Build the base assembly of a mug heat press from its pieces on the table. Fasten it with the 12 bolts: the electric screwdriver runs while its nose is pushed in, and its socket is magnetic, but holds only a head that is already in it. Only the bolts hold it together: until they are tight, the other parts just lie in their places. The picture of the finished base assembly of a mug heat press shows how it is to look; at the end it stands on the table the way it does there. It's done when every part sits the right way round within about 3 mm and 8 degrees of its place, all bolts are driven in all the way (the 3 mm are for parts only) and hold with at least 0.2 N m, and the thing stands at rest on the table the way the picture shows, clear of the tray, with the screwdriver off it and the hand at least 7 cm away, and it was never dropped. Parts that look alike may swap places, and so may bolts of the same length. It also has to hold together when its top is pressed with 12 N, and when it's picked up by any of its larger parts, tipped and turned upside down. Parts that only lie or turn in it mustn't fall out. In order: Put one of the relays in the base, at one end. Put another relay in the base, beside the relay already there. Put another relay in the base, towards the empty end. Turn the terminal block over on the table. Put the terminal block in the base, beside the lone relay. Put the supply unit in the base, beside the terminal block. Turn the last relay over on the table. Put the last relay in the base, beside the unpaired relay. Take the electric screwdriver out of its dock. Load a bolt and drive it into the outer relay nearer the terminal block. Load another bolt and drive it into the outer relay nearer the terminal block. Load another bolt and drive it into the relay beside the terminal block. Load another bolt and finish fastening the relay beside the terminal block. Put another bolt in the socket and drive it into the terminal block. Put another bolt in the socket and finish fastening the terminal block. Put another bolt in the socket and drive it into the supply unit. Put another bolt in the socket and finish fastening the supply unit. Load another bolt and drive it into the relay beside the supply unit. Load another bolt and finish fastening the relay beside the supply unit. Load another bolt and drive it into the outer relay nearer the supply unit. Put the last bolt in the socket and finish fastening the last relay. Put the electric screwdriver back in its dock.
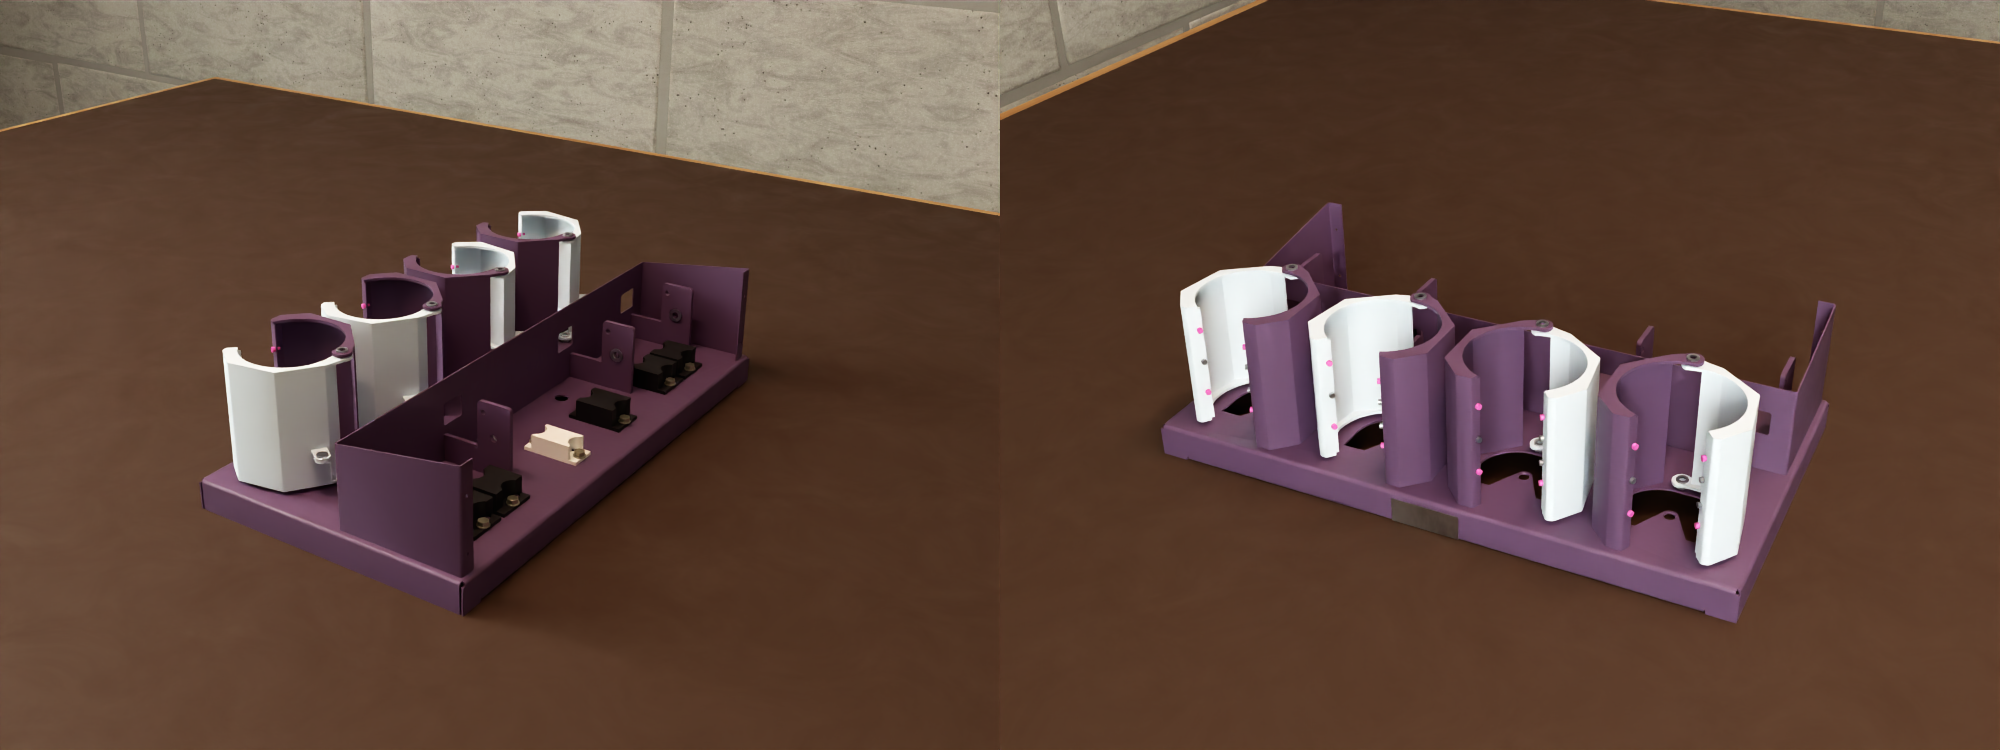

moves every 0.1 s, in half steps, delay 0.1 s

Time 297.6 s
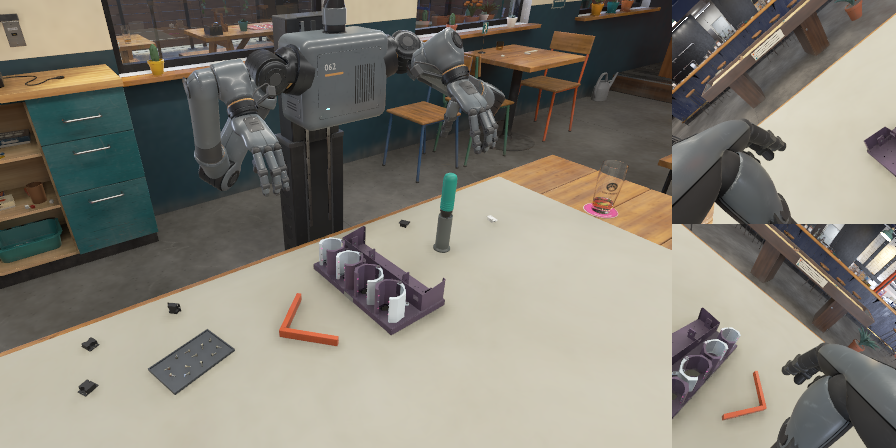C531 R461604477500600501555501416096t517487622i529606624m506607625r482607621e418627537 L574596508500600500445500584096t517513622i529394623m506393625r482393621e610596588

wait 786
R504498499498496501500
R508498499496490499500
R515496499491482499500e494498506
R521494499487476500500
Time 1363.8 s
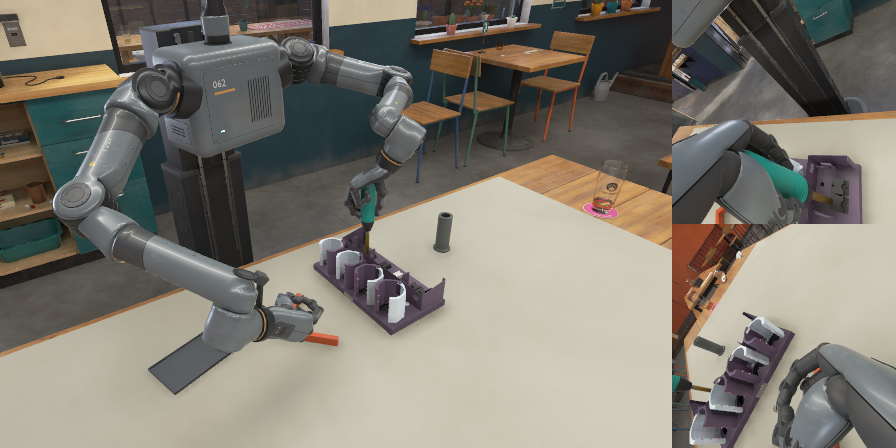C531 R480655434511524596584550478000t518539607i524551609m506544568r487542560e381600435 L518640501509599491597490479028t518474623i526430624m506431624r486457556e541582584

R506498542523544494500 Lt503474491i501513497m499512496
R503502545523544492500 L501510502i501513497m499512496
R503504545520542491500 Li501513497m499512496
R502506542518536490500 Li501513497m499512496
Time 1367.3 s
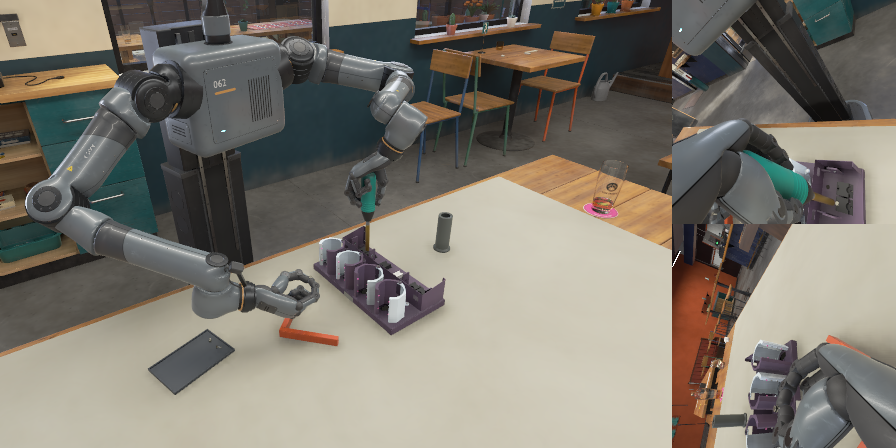C531 R484656451564493576568552448000t518539607i524551609m506544568r487542560e359606450 L518633501509599491597490480028t517475623i526430624m506431624r486457556e541579584

Li501513497m499512496
Li501513497m499512496
Li501513497m499512496
Li501513497m499512496
Li501513497m499512496
Li501513497m499512496
Li501513497m499512496
Li501513497m499512496
Li501513497m499512496
Li501513497m499512496
Li501513497m499512496
Li501513497m499512496
Lt502474492i501513497m499512496
Li501513497m499512496
Li501513497m499512496
Li501513497m499512496
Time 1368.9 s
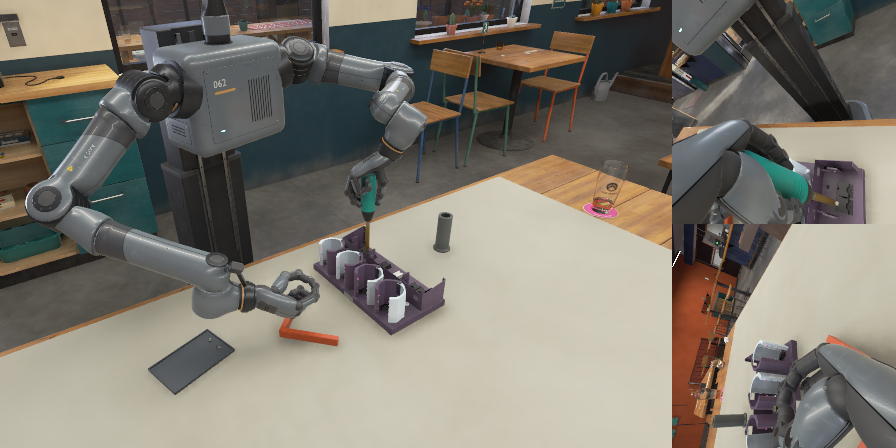C531 R484656451564493576568552448000t518539607i524551609m506544568r487542560e359606450 L518633501509599491597490480028t517475623i526430625m506431624r486457556e541579584

Lt503474491i501513497m499512495
Li501513497m499512495
Li501513497m499512495
Li501513497m499512496
Li501513497m499512496
Li501513497m499512496
Li501513497m499512496
Li501513497m499512496
Li501513497m499512496
Li501513497m499512496
Li501513497m499512496
Li501513497m499512496
Li501513497m499512496
Li501513497m499512496
Li501513497m499512496
Li501513497m499512496
Li501513497m499512496
Li501513497m499512496
Li501513497m499512496
Li501513497m499512496
Li501513497m499512496
Li501513497m499512496
Li501513497m499512496
Li501513497m499512496
Li501513497m499512496
Li501513497m499512496
Li501513497m499512496
Li501513497m499512496
Li501513497m499512496
Li501513497m499512496
Li501513497m499512496
Li501513497m499512496
Li501513497m499512496
Li501513497m499512496
Li501513497m499512496
Li501513497m499512496
Li501513497m499512496
Li501513497m499512496
Li501513497m499512496
Li501513497m499512496
Li501513497m499512496
Li501513497m499512496
Li501513497m499512496
Li501513497m499512496
Li501513497m499512496
L500490500i501513497m499512496
L499480498i501513497m499512496
L495460493i501513497m499512496
L488442485500498500500i501513497m499512496
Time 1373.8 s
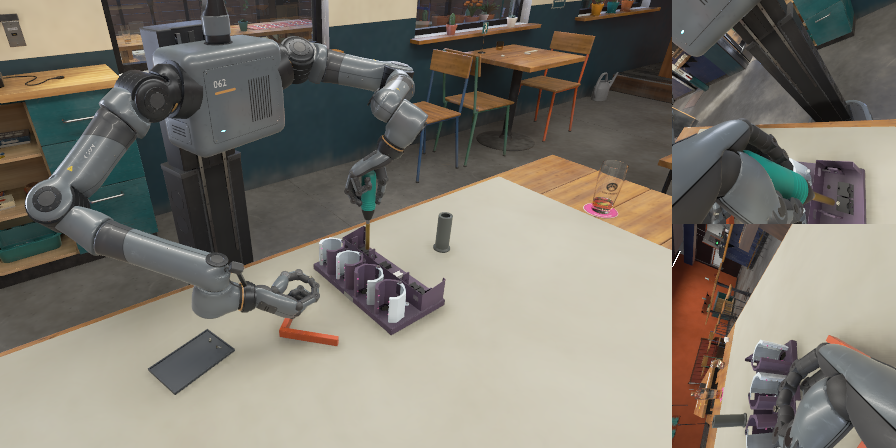C531 R484656451564493576568552448000t518539607i524551609m506544568r487542560e359606450 L518631501509599491597489480028t517474623i526430625m506431624r486457556e541578584

L480426473500496500500i501513497m499512496
L474418461500496500500i501513497m499512496e506470458
L466422446500496500500i501513497m499512496
L458430434500496500500i501513497m499512496
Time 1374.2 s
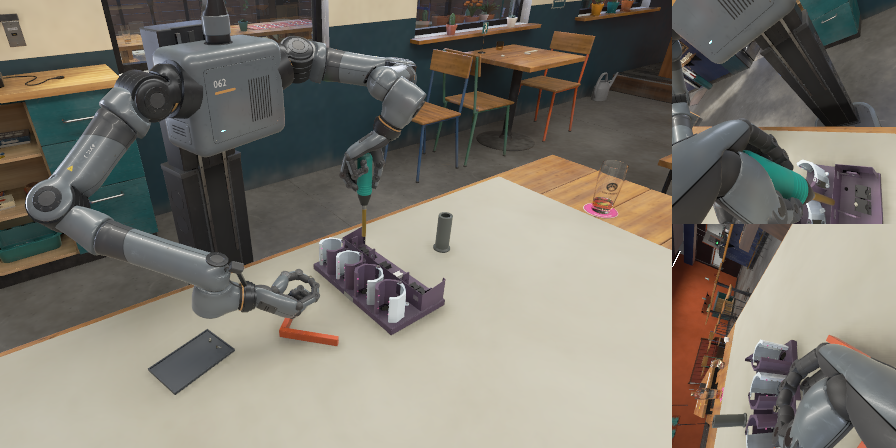C531 R484655451564493576568552448000t518539607i524551609m506544568r487542560e359606450 L514616495509599491598489482028t517474623i526430625m506430624r486457556e543574578

R503500503 L451444426500496500500i501513497m499512496
R508500510 L449456420500496500500i501513497m499512496
R515500520e509498488 L448472418500496500500i501513497m499512496e480486414
R523498530 L448490417498496501500i501513497m499512496
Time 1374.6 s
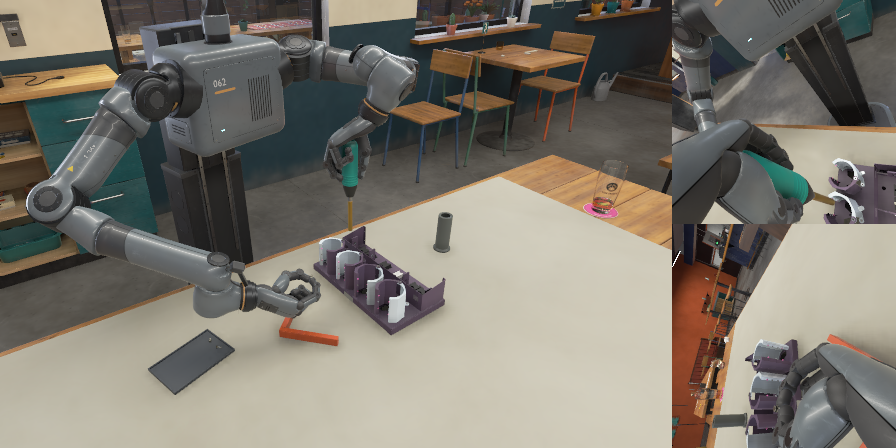C531 R484656452564493576568552448000t518539607i524551609m506544568r487542560e359607450 L504604480509599492598489485028t517474623i526430625m506431624r486457556e541570561

R528498533 L453506425498496501500i501513497m499512496
R531498534 L461518442i501513497m499512496
R525498529 L474524461498498501500i501513497m499512496
R516500522 L486524477i501513497m499512496
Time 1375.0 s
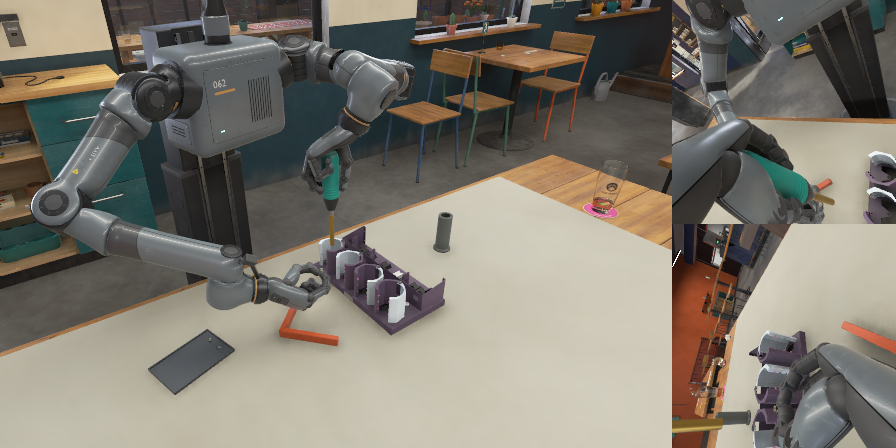C531 R491655459564492576568552448000t518539607i524551609m506544568r487542560e364607447 L493606462509599493599490487028t517474623i526430625m506430624r486457556e534570543

R509500514 L492514490497498499500i501513497m499512496
L497504497i501513497m499512496
L498500501500500500500i501513497m499512496
Li501513497m499512496
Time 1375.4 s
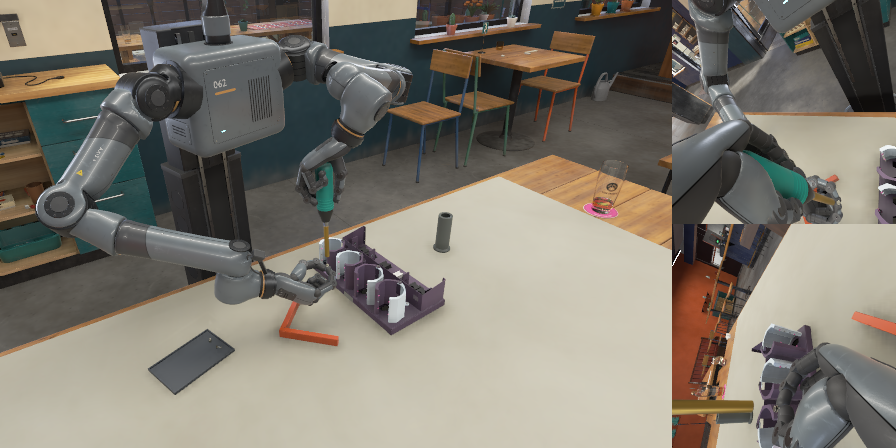C531 R493655461564493576568552448000t518539607i524551609m506544568r487542560e365607446 L492608460510599492599489489028t517474623i526430625m506430624r486457556e533571542

Li501513497m499512496
Li501513497m499512496
L501496502i501513497m499512496
Li501513497m499512496
Li501513497m499512496
